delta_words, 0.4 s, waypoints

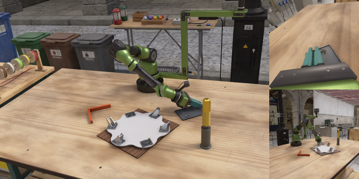R 263 761 1253, 85 51 10, 12 0 -99, 9. Camera 783, -5 45 89, 100 10 0

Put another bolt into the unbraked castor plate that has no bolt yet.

R up 4 tipleft 1 close 3
